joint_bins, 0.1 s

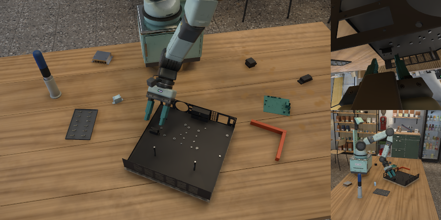R joints -17 60 -18 140 18 -55 -148, 400 -122 69, 60 -38 -70, 55 84 2, 49. Camera 1050 -163 892, -64 8 -76, 15 99 -2

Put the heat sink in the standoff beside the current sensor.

152 115 132 127 105 152 138 222
